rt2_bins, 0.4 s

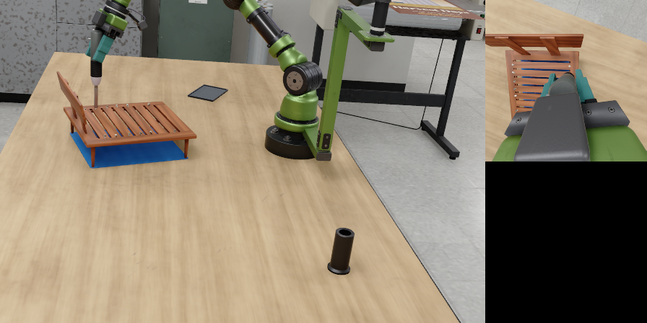R 581 -45 234, 39 22 -90, 50 -86 0, 37. Camera 432 1802 748, -14 -90 -40, -99 11 10

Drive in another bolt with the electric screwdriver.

0 128 128 128 128 128 128 183
